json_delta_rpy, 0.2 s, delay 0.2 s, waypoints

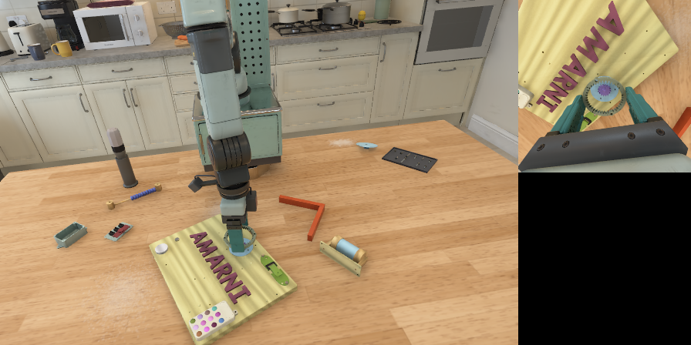R 395 -36 58, 1 0 -100, -98 20 -1, 73. Camera 945 -31 575, -84 8 -54, 13 99 -7

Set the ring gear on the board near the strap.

{"arm": {"position": {"x": -0.8, "y": -0.5, "z": -25.0}, "grip": 0.67}}
